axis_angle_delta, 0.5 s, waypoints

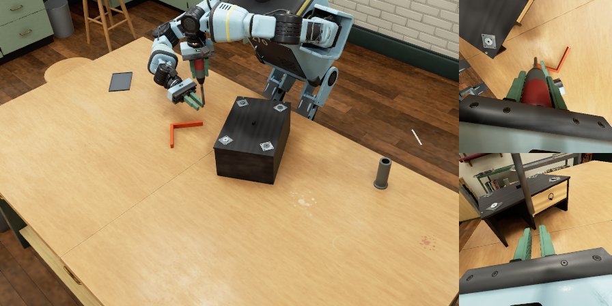R 522 4 128, 0 96 -27, 100 0 0, 16. L 522 35 285, 0 0 -100, 82 -57 0, 36. Base. Camera 1449 1183 1210, -50 -55 -67, -70 71 -6

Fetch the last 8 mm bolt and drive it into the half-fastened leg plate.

right position: -2.2 -12.4 2.7; rotation: -1.00 0.00 0.00 25.1
left position: -3.7 2.6 2.9; rotation: 0.00 0.00 -1.00 24.3; gripper: 0.1
